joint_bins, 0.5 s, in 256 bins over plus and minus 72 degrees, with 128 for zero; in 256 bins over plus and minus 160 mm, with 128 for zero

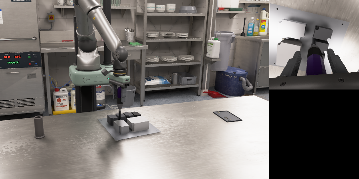R joints 20 40 37 117 -41 37 -68, 483 75 152, 0 -2 -100, -91 -41 1, 54. Torso joints 584. Base. Camera 1755 -285 595, -90 31 -29, 32 95 2

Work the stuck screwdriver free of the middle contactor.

125 128 126 128 126 127 131 126 128 128 128 128
